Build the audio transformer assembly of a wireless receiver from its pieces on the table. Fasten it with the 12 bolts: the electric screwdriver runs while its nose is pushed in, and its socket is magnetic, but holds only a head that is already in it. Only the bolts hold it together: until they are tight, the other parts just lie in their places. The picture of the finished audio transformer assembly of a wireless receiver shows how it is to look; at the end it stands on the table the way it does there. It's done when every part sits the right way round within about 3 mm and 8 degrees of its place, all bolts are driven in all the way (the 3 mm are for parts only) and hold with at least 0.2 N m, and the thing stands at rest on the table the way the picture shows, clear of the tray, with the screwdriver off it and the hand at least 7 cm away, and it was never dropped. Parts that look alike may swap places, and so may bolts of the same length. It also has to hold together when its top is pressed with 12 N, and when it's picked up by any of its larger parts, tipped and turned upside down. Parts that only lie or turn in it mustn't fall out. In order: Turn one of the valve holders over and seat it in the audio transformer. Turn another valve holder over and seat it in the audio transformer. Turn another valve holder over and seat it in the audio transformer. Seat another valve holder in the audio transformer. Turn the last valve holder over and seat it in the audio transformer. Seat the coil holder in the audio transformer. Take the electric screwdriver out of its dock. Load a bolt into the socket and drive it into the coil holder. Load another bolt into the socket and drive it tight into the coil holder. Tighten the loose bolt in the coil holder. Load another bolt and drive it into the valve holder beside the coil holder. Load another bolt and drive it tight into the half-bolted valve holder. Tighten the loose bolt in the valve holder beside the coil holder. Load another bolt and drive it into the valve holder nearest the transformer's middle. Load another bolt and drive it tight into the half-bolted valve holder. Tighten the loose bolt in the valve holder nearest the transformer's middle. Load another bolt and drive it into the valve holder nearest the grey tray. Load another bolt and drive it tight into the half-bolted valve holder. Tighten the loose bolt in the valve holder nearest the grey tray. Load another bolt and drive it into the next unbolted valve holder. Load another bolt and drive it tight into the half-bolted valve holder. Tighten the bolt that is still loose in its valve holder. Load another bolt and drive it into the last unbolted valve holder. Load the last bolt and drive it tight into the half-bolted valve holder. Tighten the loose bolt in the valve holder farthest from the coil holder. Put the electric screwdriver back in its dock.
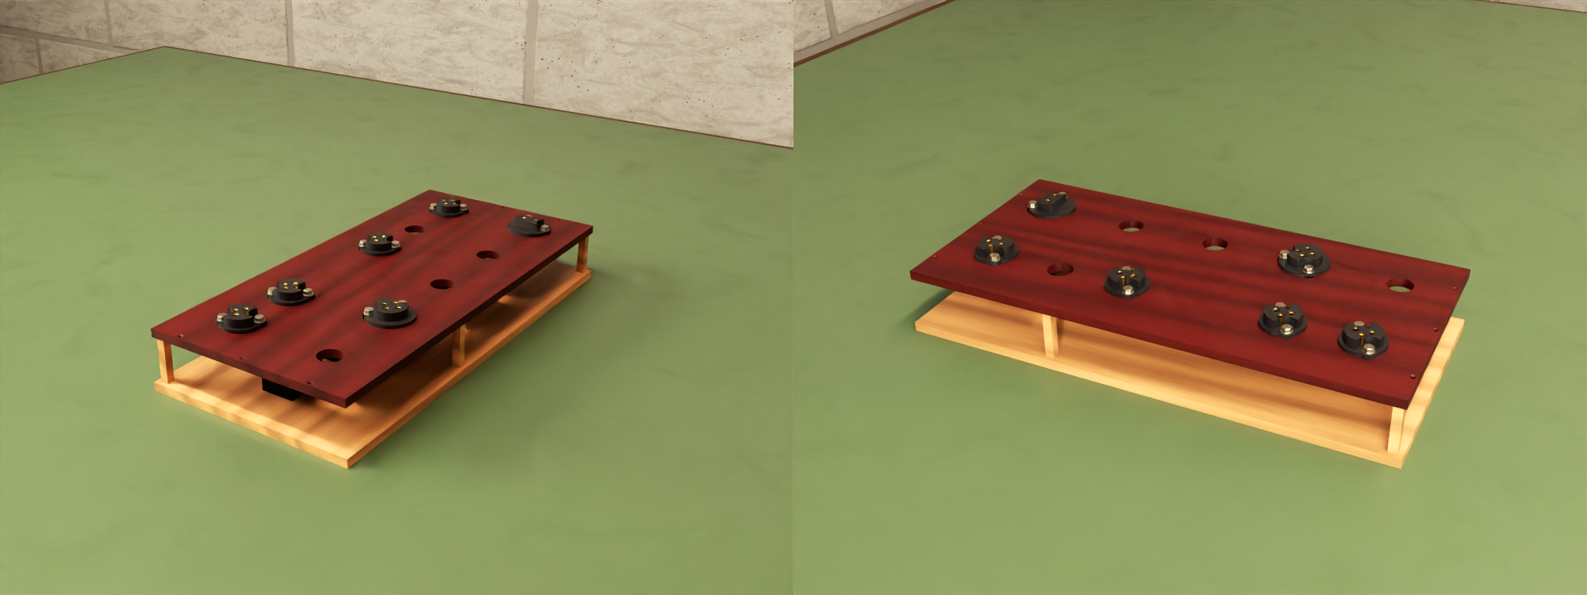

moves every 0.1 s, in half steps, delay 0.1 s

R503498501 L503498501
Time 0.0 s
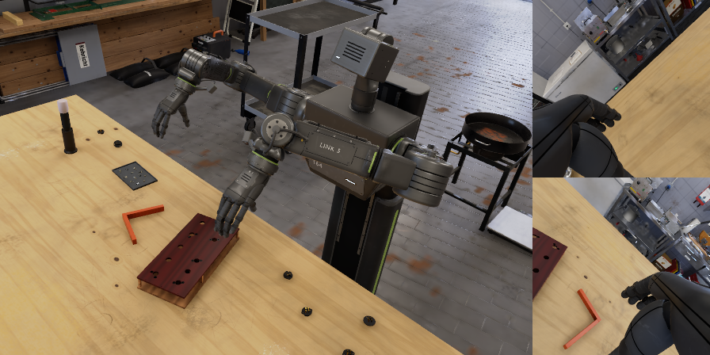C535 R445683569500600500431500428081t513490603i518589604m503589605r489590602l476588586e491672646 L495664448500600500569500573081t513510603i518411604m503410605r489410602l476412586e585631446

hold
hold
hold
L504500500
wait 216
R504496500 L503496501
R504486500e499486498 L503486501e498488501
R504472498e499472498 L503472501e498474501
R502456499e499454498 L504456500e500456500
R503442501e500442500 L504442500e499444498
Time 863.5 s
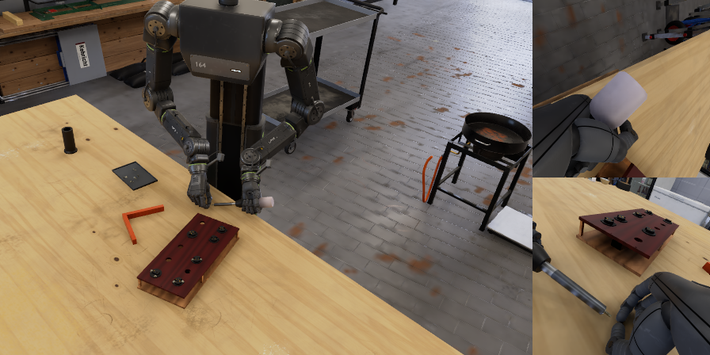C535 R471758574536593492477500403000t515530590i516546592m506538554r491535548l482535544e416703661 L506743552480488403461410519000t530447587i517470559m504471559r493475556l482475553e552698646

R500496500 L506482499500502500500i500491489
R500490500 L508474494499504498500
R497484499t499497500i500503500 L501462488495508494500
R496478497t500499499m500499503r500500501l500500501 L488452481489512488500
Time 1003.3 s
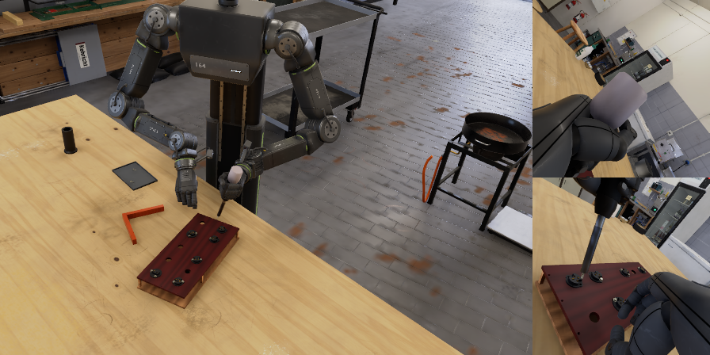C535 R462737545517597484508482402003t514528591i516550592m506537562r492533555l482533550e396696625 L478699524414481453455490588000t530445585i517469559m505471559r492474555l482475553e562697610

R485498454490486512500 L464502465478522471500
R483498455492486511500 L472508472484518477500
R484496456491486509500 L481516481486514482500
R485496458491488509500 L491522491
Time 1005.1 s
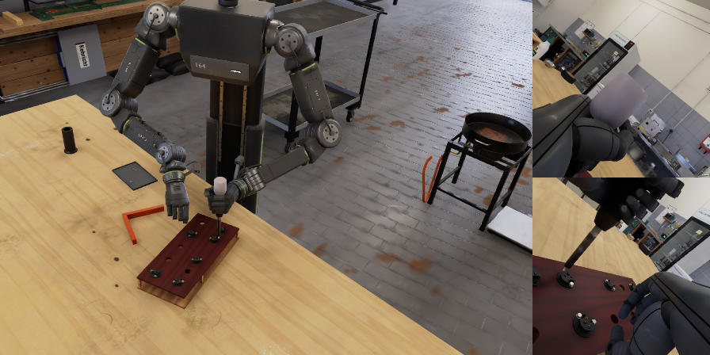C535 R456736527507597475528474407003t514528591i516550592m506537562r492533555l482533550e394690613 L470706517405494471470513595000t530445585i517469559m505471558r492475555l482475553e560694596

hold
Lt498497498
hold
R499498503
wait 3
Li501492487r499490489
hold
Lt499497498
L498502501
L496506502
L496506502
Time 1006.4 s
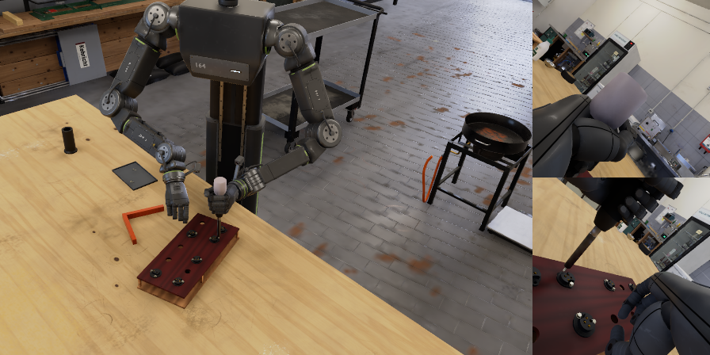C535 R456736527507597475528474407003t514528591i516550592m506537562r492533555l482533550e394690613 L470706517405494471470513595000t529445585i517470558m505471558r492474555l482475553e560694596

L496504502
L499502503
hold
Lr500490489
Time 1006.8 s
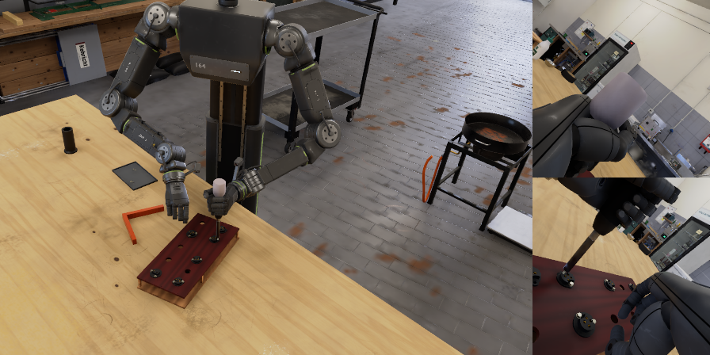C535 R456736527507597475528474407003t514528591i516550592m506537562r492533555l482533550e394690613 L469707517405494471470513595000t529445585i517470558m505471558r492474555l482475553e559694595

L500500504t499496498
Li501491488
hold
L500498500
Lr499491489
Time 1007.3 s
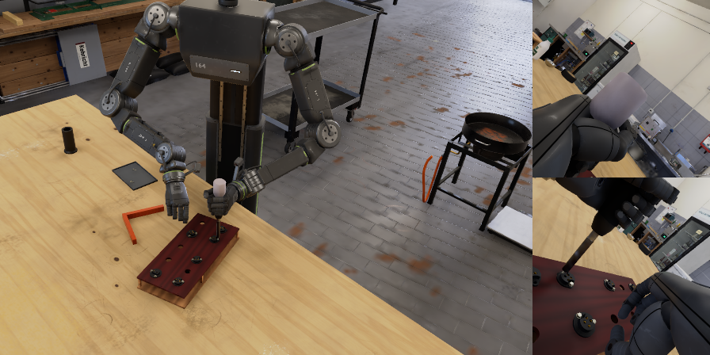C535 R456736527507597475528474407003t514528591i516550592m506537562r492533555l482533550e394690613 L469707517405494471470513595000t530445586i517469558m505471558r493474555l482475553e559694595

hold
Lr498491489
L499498503
hold
L497500504
hold
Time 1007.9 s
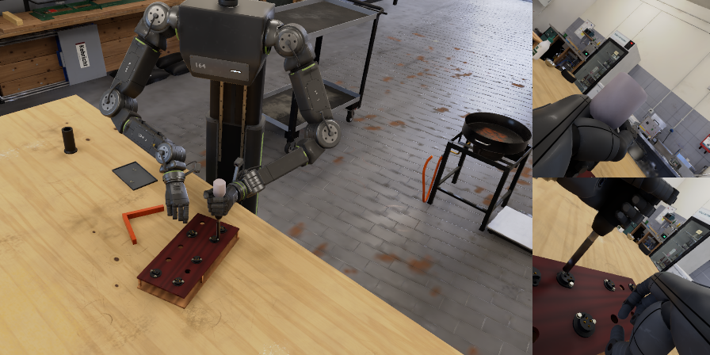C535 R456736527507597475528474407003t514528591i516550592m506537562r492533555l482533550e394690613 L469707517405494471470513595000t530445586i517469558m505471558r492474555l482475553e559694595

L499500503
hold
L500498500
hold
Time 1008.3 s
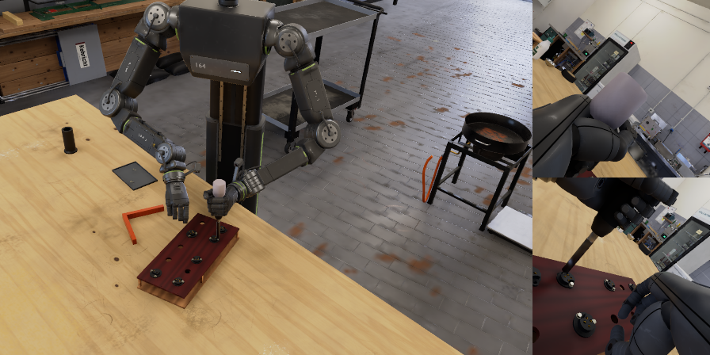C535 R456736527507597475528474407003t514528591i516550592m506537562r492533555l482533550e394690613 L469708517405494471470513595000t530445586i517469558m505471558r492474555l482475553e559694595

hold
Li502491488
hold
hold
Lt499497499
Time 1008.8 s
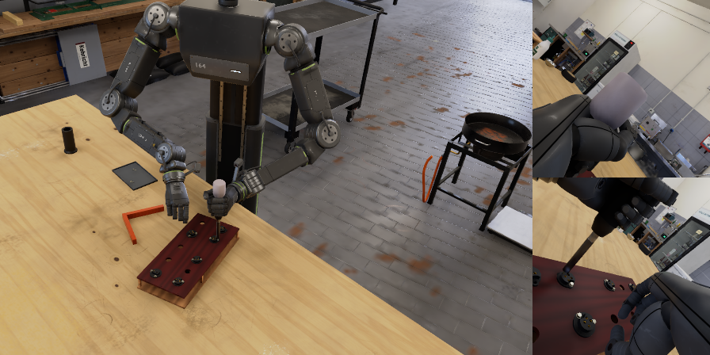C535 R456736527507597475528474407003t514528591i516550592m506537562r492533555l482533550e394690613 L469708516405494471470513595000t530445586i517469558m505471558r492474555l482475553e559694595

Lt499499500r500490489
hold
Lt499499499
Li501491488
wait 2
Lr499491488
hold
Lt498498499r498491488
hold
Lt498497498
Li501491488
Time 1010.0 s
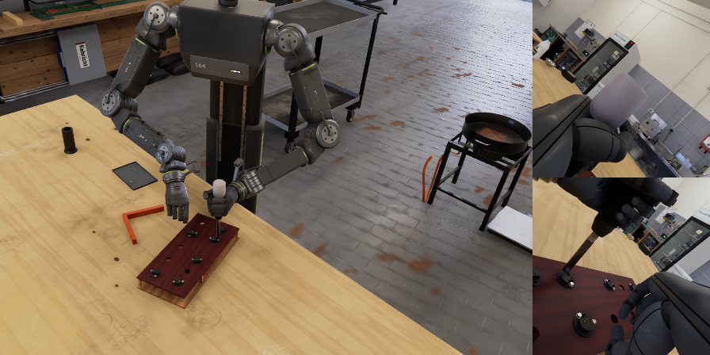C535 R456736527507597475528474407003t514528591i516550592m506537562r492533555l482533550e394690613 L469708516405494471470513595000t529447586i517470558m505471558r492475555l482475553e559694595

hold
L500498504t498497498m499491491
hold
L501498506t498496498r499490489
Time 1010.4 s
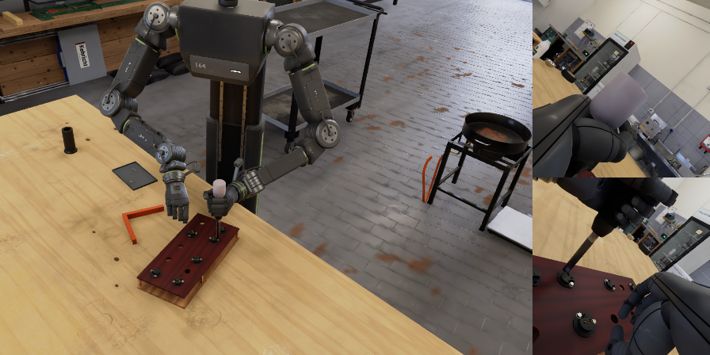C535 R456736527507597475528474407003t514528591i516550592m506537562r492533555l482533550e394690613 L469708517405494471470513595000t529446586i517470558m504471559r492475555l482475553e559694595

L500498509
L501498511
L500500509m500492490
L501502506
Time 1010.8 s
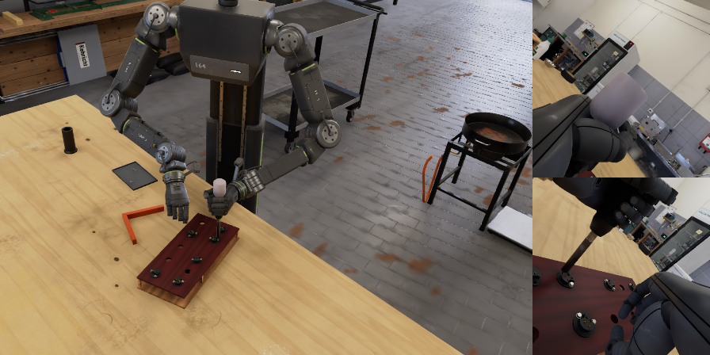C535 R456736527507597475528474407003t514528591i516550592m506537562r492533555l482533550e394690613 L470707518405494471470513595000t529446586i517469558m504471559r492474555l482475553e560694595

L500506504t499496498
L499508503502500499500
L497510504
L496510502t499495497
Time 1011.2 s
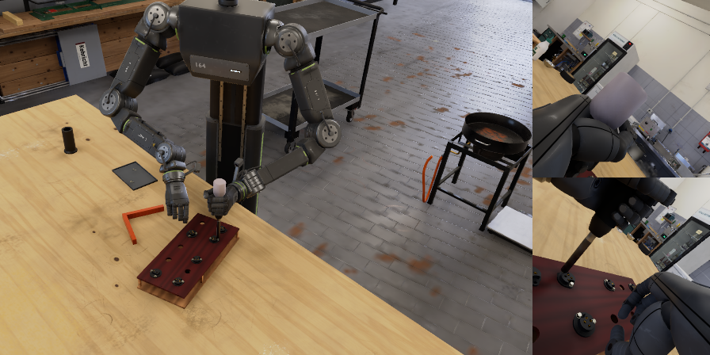C535 R456736527507597475528474407003t514528591i516550592m506537562r492533555l482533550e394690613 L469708518404494471471514594000t529446586i517469558m504471559r492474555l482475553e560694595

L496510502
L496508502
hold
L498506505t498495497
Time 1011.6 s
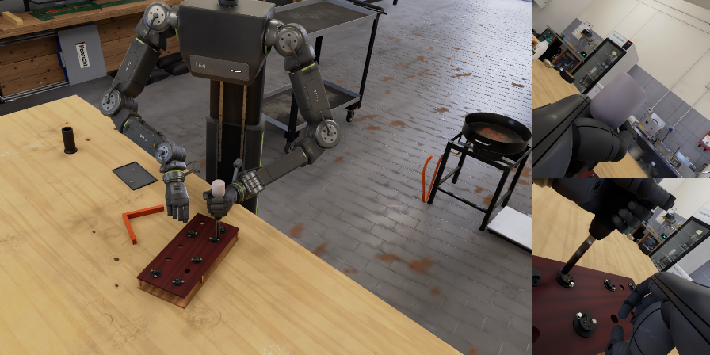C535 R456736527507597475528474407003t514528591i516550592m506537562r492533555l482533550e394690613 L469709518404495471471514595000t529445586i517469558m504471559r492474555l482475553e559694595

hold
L502502504
L501502502
L499502503t498495496m500492490
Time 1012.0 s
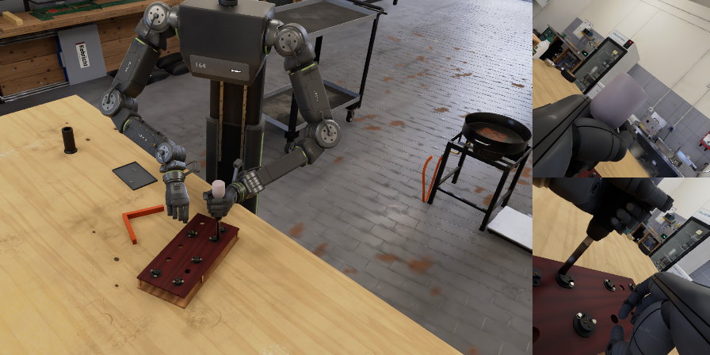C535 R456736527507597475528474407003t514528591i516550592m506537562r492533555l482533550e394690613 L469709518404495471471514595000t529445586i517469559m504471559r492474555l482475553e559694595

hold
L499502503
L499504503
hold
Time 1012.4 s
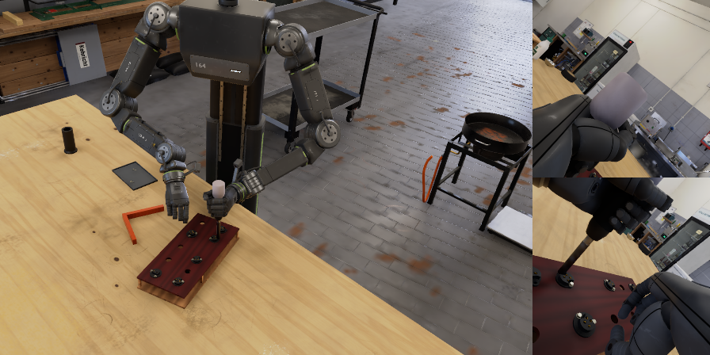C535 R456736527507597475528474407003t514528591i516550592m506537562r492533555l482533550e394690613 L469709518404495471471514595000t529445585i517469559m505471559r492474555l482475553e559694595

L498504501
hold
Lt498496498
hold
